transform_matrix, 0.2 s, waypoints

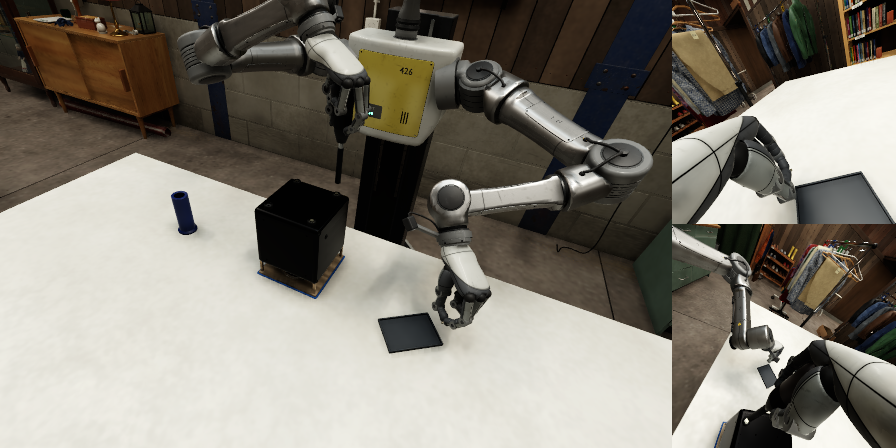R 540 37 353, -1 0 -100, 34 94 0, 27, tips 15 27 134, 26 69 135, 7 70 135, -12 47 60. L 651 332 65, 27 -2 -96, -62 -77 -16, 0, tips 19 -44 122, 20 -56 123, 7 -48 70, -11 -46 62. Base. Camera 1117 276 599, -73 -30 -62, -43 90 7
right matrix: -0.942 0.336 -0.008 0.540 0.336 0.942 -0.001 0.037 0.007 -0.004 -1.000 0.353; gripper: 0.027; thumb: 0.015 0.027 0.134; index: 0.026 0.069 0.135; middle: 0.007 0.070 0.135; ring: -0.012 0.047 0.060
left matrix: 0.742 -0.615 0.267 0.651 -0.635 -0.772 -0.016 0.332 0.216 -0.158 -0.964 0.065; gripper: 0.000; thumb: 0.019 -0.044 0.122; index: 0.020 -0.056 0.123; middle: 0.007 -0.048 0.070; ring: -0.011 -0.046 0.062
base: 0.000 0.000 0.000

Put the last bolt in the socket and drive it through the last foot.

right matrix: -0.942 0.336 -0.008 0.540 0.336 0.942 -0.002 0.037 0.006 -0.005 -1.000 0.354; gripper: 0.012; thumb: 0.011 0.057 0.124; index: 0.024 0.057 0.131; middle: 0.006 0.056 0.130
left matrix: 0.569 -0.739 0.360 0.650 -0.790 -0.612 -0.008 0.336 0.226 -0.280 -0.933 0.079; thumb: 0.019 -0.049 0.121; index: 0.020 -0.053 0.122; middle: 0.007 -0.047 0.070; ring: -0.011 -0.045 0.062
